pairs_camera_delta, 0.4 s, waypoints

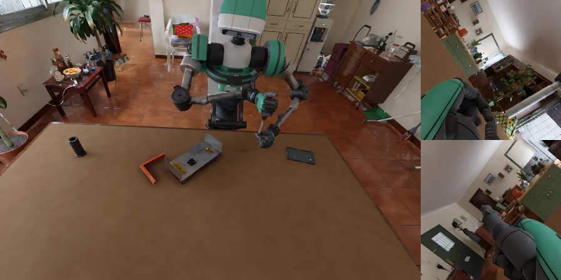R 309 -146 799, 89 29 -35, -45 48 -75, 0, tips 65 95 80, 21 36 68, 5 32 57, -12 29 53, -27 35 66. L 230 -12 949, -91 -2 -42, -32 -61 73, 0, tips 18 -39 106, 19 -52 107, 7 -43 70, -10 -41 63, -21 -39 57. Base. Camera 1515, 7 -73 -68

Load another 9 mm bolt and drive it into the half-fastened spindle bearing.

R: position x=+0 y=+1 z=+2 rotation rx=+0.1 ry=-0.2 rz=+0.2 thumb thumb_x=-1 thumb_y=+1 thumb_z=+0 index index_x=+0 index_y=+2 index_z=-4 middle middle_x=+0 middle_y=+3 middle_z=-1 ring ring_x=+0 ring_y=+2 ring_z=-3 little little_x=+0 little_y=+2 little_z=-3 | L: position x=+0 y=+0 z=+0 grip=+1 thumb thumb_x=+0 thumb_y=+0 thumb_z=-1 index index_x=+0 index_y=+1 index_z=-1 middle middle_x=+0 middle_y=+0 middle_z=+0 little little_x=+0 little_y=+0 little_z=+0 | base forward=+0 left=+0 turn_left=+0.0
